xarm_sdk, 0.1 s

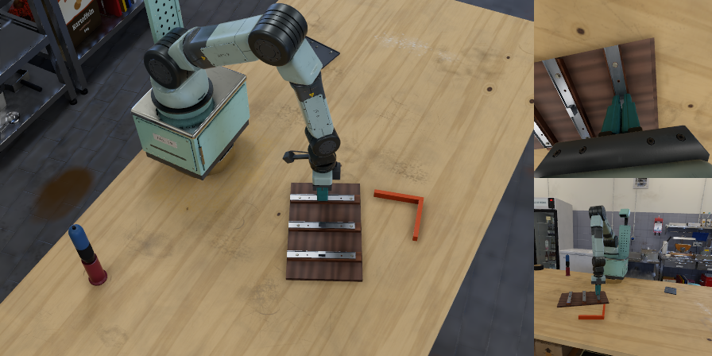R 395 1 35, 0 0 -100, -45 89 -1, 7. Camera 917 -1001 1465, -37 53 -77, 86 51 -6
arm.set_servo_cartesian([395.4, 0.5, 35.2, -179.7, 0.1, -153.2])
arm.set_gripper_position(60)

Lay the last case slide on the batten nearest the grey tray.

arm.set_servo_cartesian([394.4, 1.4, 33.2, -179.9, 0.0, -153.2])
arm.set_gripper_position(36)
